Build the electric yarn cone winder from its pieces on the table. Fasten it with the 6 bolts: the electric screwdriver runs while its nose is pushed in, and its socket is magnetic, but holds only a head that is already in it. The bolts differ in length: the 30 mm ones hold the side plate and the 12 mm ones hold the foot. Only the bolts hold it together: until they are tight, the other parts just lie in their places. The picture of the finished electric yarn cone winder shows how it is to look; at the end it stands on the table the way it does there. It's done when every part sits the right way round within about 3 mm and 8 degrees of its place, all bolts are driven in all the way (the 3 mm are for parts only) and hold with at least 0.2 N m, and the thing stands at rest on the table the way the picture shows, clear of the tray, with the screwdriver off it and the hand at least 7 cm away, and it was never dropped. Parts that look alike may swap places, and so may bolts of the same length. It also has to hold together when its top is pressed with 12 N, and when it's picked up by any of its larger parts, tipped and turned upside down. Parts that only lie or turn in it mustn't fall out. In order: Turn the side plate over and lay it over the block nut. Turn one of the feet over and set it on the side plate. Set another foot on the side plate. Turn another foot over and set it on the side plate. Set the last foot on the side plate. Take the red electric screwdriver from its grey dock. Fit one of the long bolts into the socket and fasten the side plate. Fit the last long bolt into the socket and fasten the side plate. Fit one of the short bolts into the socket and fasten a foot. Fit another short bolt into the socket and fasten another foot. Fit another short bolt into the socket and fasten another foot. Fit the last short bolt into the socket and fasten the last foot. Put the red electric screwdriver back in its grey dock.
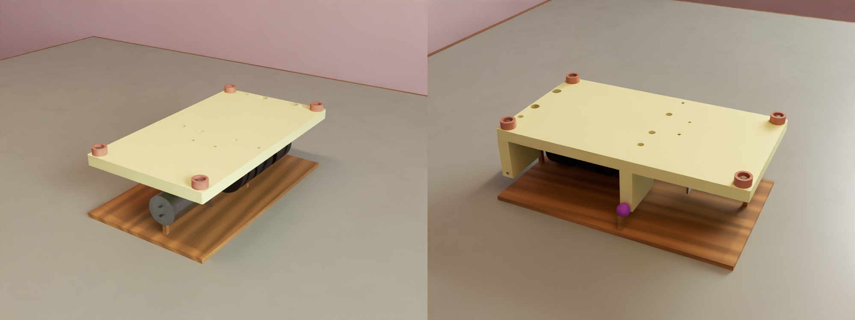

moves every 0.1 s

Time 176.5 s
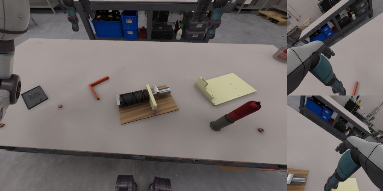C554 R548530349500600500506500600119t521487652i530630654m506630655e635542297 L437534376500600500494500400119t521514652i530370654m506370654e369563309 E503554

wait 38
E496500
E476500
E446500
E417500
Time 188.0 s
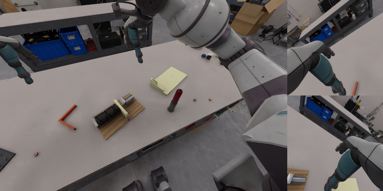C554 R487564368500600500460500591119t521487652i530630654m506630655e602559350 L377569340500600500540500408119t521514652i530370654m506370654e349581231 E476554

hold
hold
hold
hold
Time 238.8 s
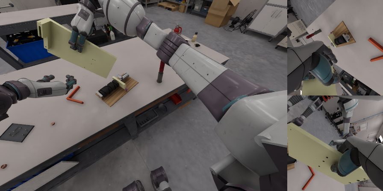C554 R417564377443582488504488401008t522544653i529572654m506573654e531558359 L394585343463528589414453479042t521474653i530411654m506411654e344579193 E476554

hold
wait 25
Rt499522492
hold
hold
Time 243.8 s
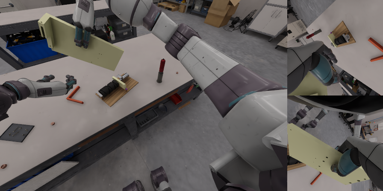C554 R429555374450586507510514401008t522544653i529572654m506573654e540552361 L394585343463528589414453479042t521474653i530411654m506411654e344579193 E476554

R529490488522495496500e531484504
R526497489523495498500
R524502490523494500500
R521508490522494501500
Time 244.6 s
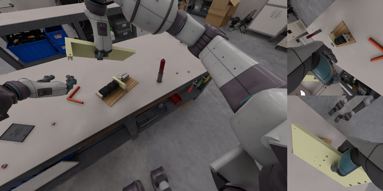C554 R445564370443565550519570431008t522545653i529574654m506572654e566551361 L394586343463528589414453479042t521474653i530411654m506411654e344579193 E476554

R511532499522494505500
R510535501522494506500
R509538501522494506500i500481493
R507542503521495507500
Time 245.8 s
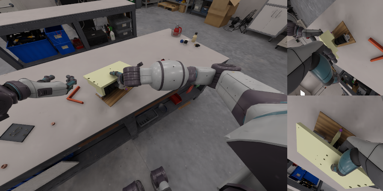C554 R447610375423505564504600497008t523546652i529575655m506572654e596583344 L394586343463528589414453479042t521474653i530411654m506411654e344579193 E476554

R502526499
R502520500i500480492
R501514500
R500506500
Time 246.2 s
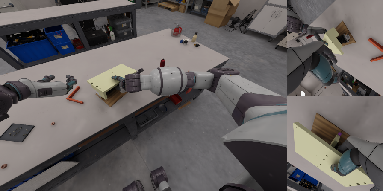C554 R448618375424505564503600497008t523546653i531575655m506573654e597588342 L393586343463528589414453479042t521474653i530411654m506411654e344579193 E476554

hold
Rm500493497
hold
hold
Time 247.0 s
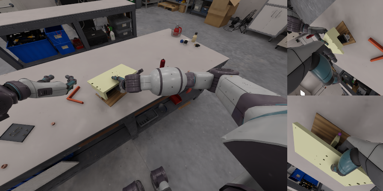C554 R448618375424504564503600498008t522546653i531575654m506573654e597588342 L394586343463528589414453479049t521479654i529403656m506418650e344579193 E476554

Lt501529500i493470499m502532451
Lt501528497i494474496m503521451
Lt500519497i496486497m502507468
Lt500511498i499493498
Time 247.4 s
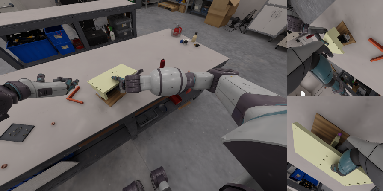C554 R448618375424504564503600498008t522546653i531575654m506573654e597588342 L394586343463528589414453479083t521512652i522372653m509445596e344579193 E476554

Lm500500495
hold
hold
Rm501493497
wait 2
Rt496519492
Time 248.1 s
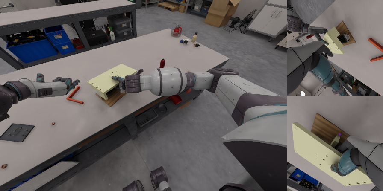C554 R448618375424504564503600498008t523546653i531575654m506573654e597588341 L394586343463528589414453479086t522514652i522370653m508445593e344579193 E476554

hold
hold
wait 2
Rt497519493
hold
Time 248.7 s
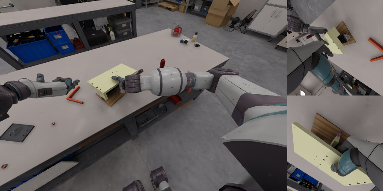C554 R448618375424504564503600498008t522545652i531575654m506573654e597588341 L394586343463528589414453479086t522514652i522370653m508445593e344579193 E476554

hold
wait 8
Ri498480492
hold
hold
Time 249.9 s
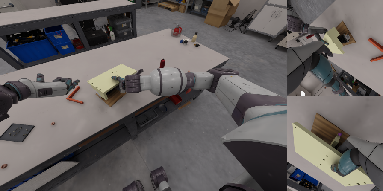C554 R448618375424504564503600498008t522545652i529575654m506572654e597588341 L394586343463528589414453479086t522514652i522370653m508445593e344579193 E476554

hold
hold
hold
hold
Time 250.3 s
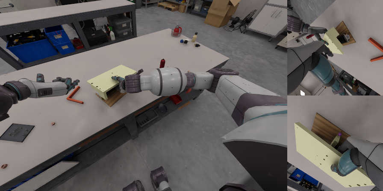C554 R448618375424504564503600498008t522545652i529575654m506572654e597588341 L394586343463528589414453479086t522514652i522370653m508445593e344579193 E476554

hold
hold
hold
Rt496519493
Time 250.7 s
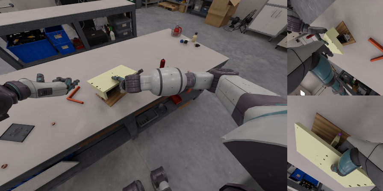C554 R448618375424504564503600498008t522545652i529575654m506572654e597588341 L394586343463528589414453479086t522514652i522370653m508445593e344579193 E476554

hold
hold
Rm500494498
hold
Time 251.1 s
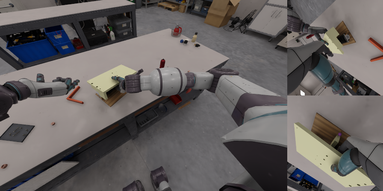C554 R448618375424504564503600498008t522545652i529575654m506572654e597588341 L394586343463528589414453479086t522514652i522370653m508445593e344579193 E476554

hold
hold
hold
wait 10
R500498499
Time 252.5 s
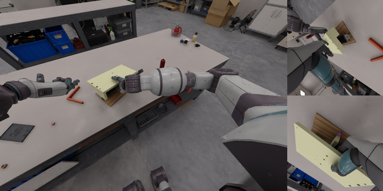C554 R448618375424504564503600498008t522545652i529575654m506572654e597588341 L394586343463528589414453479086t522514652i522370653m508445593e344579193 E476554

R500501498502501501500
R499506498503502502500e498507498
R498511498503502502500
R499512498503502502500
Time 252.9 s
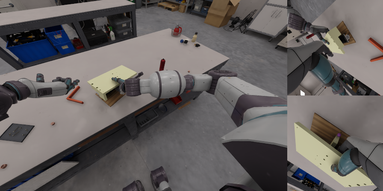C554 R447621374425501566501600500008t522545652i529575654m506572654e596590341 L394585343463528589414453479086t522514652i522370653m508445593e344579193 E476554

R499511498
R499510499
R498508500501500501500t496518493
R499507500
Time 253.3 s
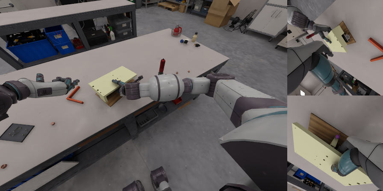C554 R447626374426499567500600501008t521545652i529574654m506573654e595594339 L394585343463528589414453479086t522514652i522370653m508445593e344579193 E476554

R500505500501500500500
R501504500
R501503499m501492496
R501503499
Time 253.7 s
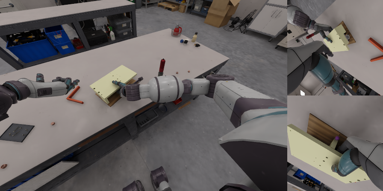C554 R447628374425499567500600502008t519545652i529573654m506574654e595595338 L394585343463528589414453479086t522514652i522370653m508445593e344579193 E476554

R500501500t499518493
Rm500492497
Rt500519493
hold
hold
hold
hold
hold
Rt501520493
hold
hold
hold
hold
hold
hold
hold
Rt502520493
hold
hold
hold
hold
hold
hold
Rt502520493
hold
hold
hold
hold
Rt503520494
hold
Rt503520493
hold
R500500500
hold
hold
Rt503520493
hold
hold
hold
Rt504520493
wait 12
Rt504520493
hold
hold
hold
Rt505521493
hold
hold
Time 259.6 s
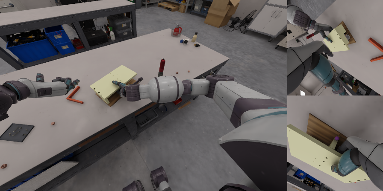C554 R447628374425499567500600502008t521544653i530572654m506573654e595595338 L394585343463528589414453479086t522514652i522370653m508445593e344579193 E476554

hold
hold
hold
hold
hold
hold
Ri500483493
hold
hold
hold
hold
hold
hold
hold
Rt505521493
hold
hold
hold
hold
Rt506521493
hold
Rm500492496
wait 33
Rt507521493
hold
hold
hold
hold
hold
hold
hold
hold
hold
hold
hold
hold
hold
hold
hold
hold
hold
hold
hold
hold
hold
hold
hold
hold
R501500501
Rt507521492
hold
R501500501
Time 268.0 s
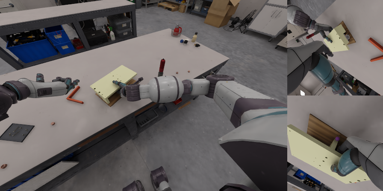C554 R447628375426499567500600502008t522544653i530573654m505573654e596595338 L394585343463528589414453479086t522514652i522370653m508445593e344579193 E476554

Rt506521493
R501500501t500521492i500488496m501494498
Rt500520492
hold
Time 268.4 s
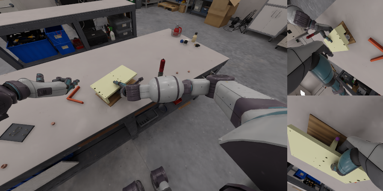C554 R447628375425499567500600502002t524548652i530570653m506571653e596595338 L394585343463528589414453479086t522514652i522370653m508445593e344579193 E476554

Rt501520492i499487495m500493497
hold
hold
hold
hold
hold
hold
hold
hold
hold
hold
hold
hold
hold
hold
hold
hold
hold
hold
Rt502520492
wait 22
Rt503520492
hold
hold
hold
hold
hold
hold
E507500
E529500
E562500
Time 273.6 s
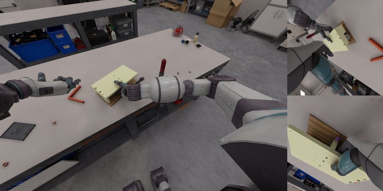C554 R451628376427499569500600502002t524548652i529570653m506570653e598595336 L396585346465528590414453481086t522514652i522370653m508445593e343579197 E478554

E593500
E608500
E601500
E573500
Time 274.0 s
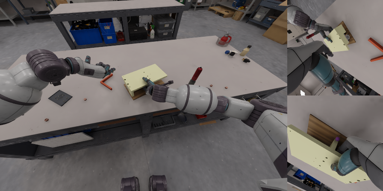C554 R507628384459499591501600502002t524548652i529570653m506570653e628595290 L445585376502528596413453515086t522514652i522370653m508445593e340579259 E500554

hold
hold
hold
hold
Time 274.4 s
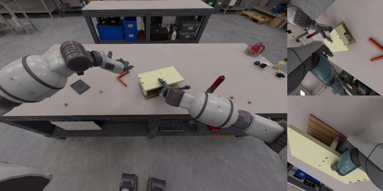C554 R528628381472499596501600502002t524548652i529570653m506570653e635595271 L465585382515528595416453527086t522514652i522370653m508445593e344579281 E508554

hold
hold
Ri501487495
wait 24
Rt503520492
hold
hold
hold
hold
hold
hold
hold
hold
hold
hold
hold
hold
hold
hold
hold
hold
hold
hold
hold
Rt503519493i499487495 Lt500496501i500504501
R501501501t501509497i499494498m500497499 L499501500499499499500t500492502i500510502
Rt500499500i501500500m500501500 L496503499498496498500t500489501i500512501
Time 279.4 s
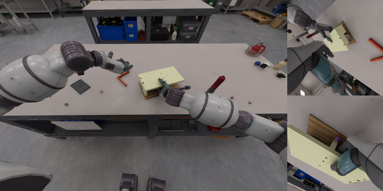C554 R528629381472499596501600502003t524547652i530570653m506570653e635595271 L465586382515528595415454527077t522509653i522378654m508445593e344579281 E508554

Ri500501500 L492508498495492495500t499488501i499512501
L488513497491487492500t499489500i499511500
R501501497t501500500i500501500m500501500 L484517497489483490500t500490500i500511500
R503501492t501499500i500502500m500502500 L482517496488481489500t500490499i500511496
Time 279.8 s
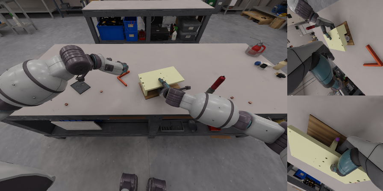C554 R528629380472499596501600502007t524544653i530571654m506572653e635595271 L459592381500539592407467515055t521495654i521393655m508445593e344582278 E508554

R505500484t500495500i500506500m500506500 L481518497488481489500t501491498i501511491
R506499477t498491500i500509501m500508501 L480518498488481489500t501491493i502510486
R508499470t497491500i500509501m500507501 L479518499487481489500t502490485i503509484
R510499464i500505501 L478517498487481488500t502490482i502509489
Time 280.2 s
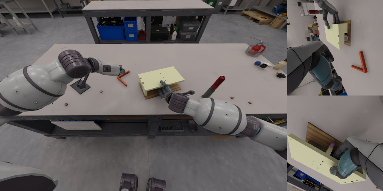C554 R531629370472499596501600501025t522535653i530581654m506580654e639595265 L450600379485556581402483494034t523481643i524407638m508445593e343586273 E508554

R511492463t499498500i500501500 L477517498486481489500t501492487i501509495
R510480468500499501500m500501500 L477519497486482489500t500492493i500503499
R507469477t500501500 L477520498486482489500t500491498i500504500
R504463485500500500500 L476521499485483489500t500501502i500501500
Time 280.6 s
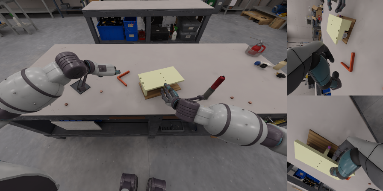C554 R534620358471499596500600501027t522534653i530581654m506581654e645590257 L440608378477574564404495471021t524471633i525414635m508445593e342587269 E508554

R502467492 L476521500485483488500t500502502i500503499m500501497
R501476497 L474521501484484488500t501499498i501507498m500501496
R500487499 L474524500484484488500t501496497
L474523500484484488500t501495497m500500496e497502490
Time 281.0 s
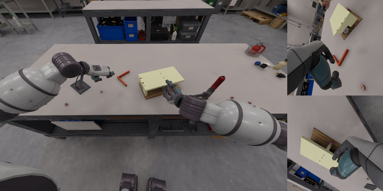C554 R535612356472499596501600501026t522534653i530581654m506581654e647586257 L430618377480589540413503450016t525470632i526420633m508446589e341587265 E508554

L474524499483485488500t500496499m500500496
L473524499483486488500m500500496
L472524499483485488500t499499501i499495502m500500506
L473526499483485488500
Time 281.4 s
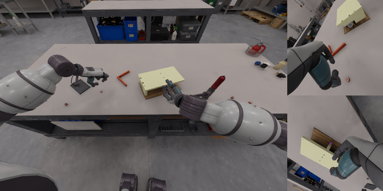C554 R535611356472499596501600501026t522534653i530581654m506581654e647586258 L420628375490599514426502433014t524467632i526419634m509446589e339587261 E508554

L476529499486487489500
L481534499489490492500
L487532499493494495500
L494523500
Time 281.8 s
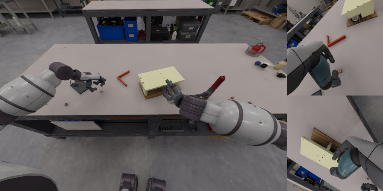C554 R535611356472499596501600501026t522534653i530581654m506581654e647586258 L413640374500600500435500424016t524467633i525416635m508446593e340590258 E508554

L499512500
hold
hold
hold
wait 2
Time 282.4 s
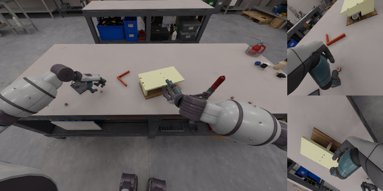C554 R535611356472499596501600501026t522534653i530581654m506581654e647586258 L413642374500600500435500424016t524467633i525416635m508446593e340591257 E508554

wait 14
L500502500
L501506500
L502511501
L502516501
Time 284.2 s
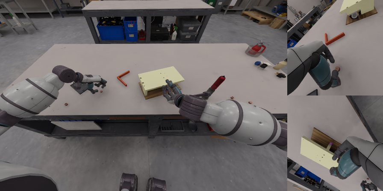C554 R535611356472499596501600501026t522534653i530581654m506581654e647586258 L414645374500600500435500424016t524467633i525416635m508446593e341592257 E508554

L502517501
L501515500
L501510500
L500506500
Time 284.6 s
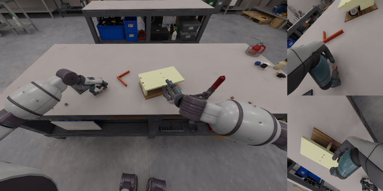C554 R535611356472499596501600501026t522534653i530581654m506581654e647586258 L414650374500600500435500424016t524467633i525416635m508446593e342595257 E508554

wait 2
Lt500498500i500502500
Lt500495500i500505500
Lt500492500i501509500
Lt500490500i501510500
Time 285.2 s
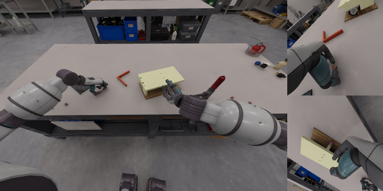C554 R535611356472499596501600501026t522534653i530581654m506581654e647586258 L414651374500600500435500424009t524463633i526421635m508446593e343595257 E508554

Lt500501500i500501500m500500499
Lt500500499i500501499m500500496
Lt501499498i500501498
L500500500t501496498i501503498m500500496
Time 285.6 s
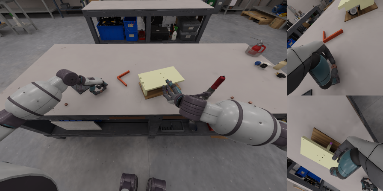C554 R535611356472499596501600501026t522534653i530581654m506581654e647586258 L414651374500600500435500424005t524461632i527424634m509446590e343595257 E508554

Lt501496499i501504499m500500496
Lm500500496
Lm500500496
Lt500496499m500500496
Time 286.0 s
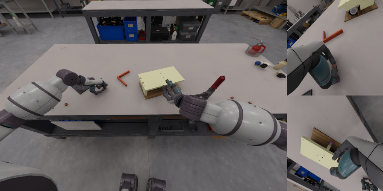C554 R535611356472499596501600501026t522534653i530581654m506581654e647586258 L414651374500600500435500424003t524459632i527425634m509446585e343595257 E508554

Li500504499m500500496
Lm500500496
hold
Lm500499498
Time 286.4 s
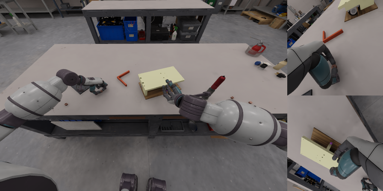C554 R535611356472499596501600501026t522534653i530581654m506581654e647586258 L414651374500600500435500424003t524459632i527425635m509446580e343595257 E508554

Lm500498498
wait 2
Rt499497501i499505501m500498499
Rt499484503i497520503m501485487
Rt500471503i495536502m502477467
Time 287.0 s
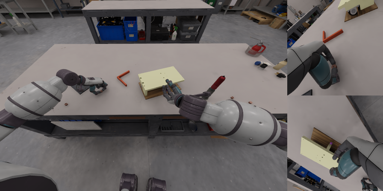C554 R535611356472499596501600501032t521530654i529588656m506576651e647586258 L414651374500600500435500424004t524459633i527425635m509444578e343595257 E508554

Rt500460499i493539498m502477451
Rt501470497i494525496m502489459
Rt500479496i496514496m501497473
Li501505498
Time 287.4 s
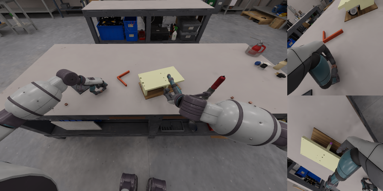C554 R535611356472499596501600501079t521491653i522626654m508555599e647586258 L414651374500600500435500424004t524459633i527425635m509444578e343595257 E508554

Rm500500494
hold
hold
Lt500496499
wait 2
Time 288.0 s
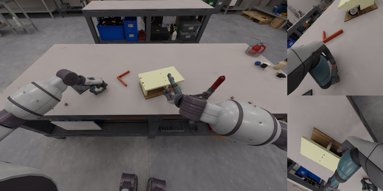C554 R535611356472499596501600501085t521486652i521629653m508555593e647586258 L414650374500600500435500424004t524459633i527426635m509444578e343595257 E508554

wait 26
Lt501496499
hold
hold
hold
